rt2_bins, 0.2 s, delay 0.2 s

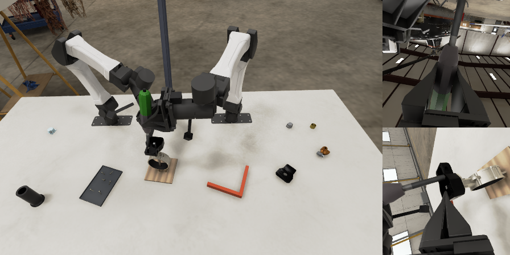R 316 -36 195, 76 46 -47, -25 -46 -85, 0. L 351 -18 293, -3 -100 -5, 100 -4 6, 30. Camera 752 130 717, -66 -3 -75, 0 100 -3

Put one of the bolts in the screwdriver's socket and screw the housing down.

0 128 128 128 128 128 128 255 128 128 127 128 129 128 186
